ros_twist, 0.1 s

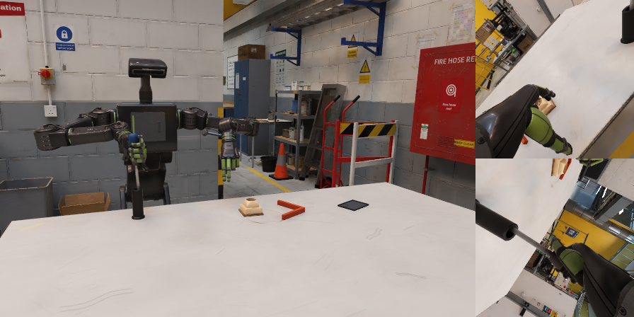R 602 -119 224, 86 -42 -28, 41 91 -8, 0, tips 64 96 79, 22 50 89, 5 45 85, -11 42 80, -29 48 76. L 500 268 122, -1 0 -100, -97 26 1, 96, tips 15 11 123, 23 -104 125, 6 -104 125, -10 -40 66, -21 -40 60. Base. Camera 1844 -168 468, -92 34 -19, 34 94 1

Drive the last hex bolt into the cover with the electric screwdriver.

right_twist: {linear: {x: 0.006, y: -0.002, z: 0.114}, angular: {x: 0.00, y: 0.00, z: 0.00}}
right_gripper: {position: 0.000}
right_thumb: {thumb_x: 0.000, thumb_y: 0.000, thumb_z: 0.000}
right_index: {index_x: -0.001, index_y: -0.013, index_z: -0.007}
right_middle: {middle_x: 0.000, middle_y: 0.000, middle_z: 0.000}
right_ring: {ring_x: 0.001, ring_y: -0.009, ring_z: -0.005}
right_little: {little_x: 0.000, little_y: -0.014, little_z: -0.008}
left_twist: {linear: {x: 0.000, y: 0.000, z: 0.000}, angular: {x: 0.00, y: 0.00, z: 0.00}}
left_gripper: {position: 0.096}
left_thumb: {thumb_x: 0.000, thumb_y: 0.000, thumb_z: 0.000}
left_index: {index_x: 0.000, index_y: 0.000, index_z: 0.000}
left_middle: {middle_x: 0.000, middle_y: 0.000, middle_z: 0.000}
left_ring: {ring_x: 0.000, ring_y: 0.000, ring_z: 0.000}
left_little: {little_x: 0.000, little_y: 0.000, little_z: 0.000}
cmd_vel: {linear: {x: 0.000, y: 0.000}, angular: {z: 0.00}}
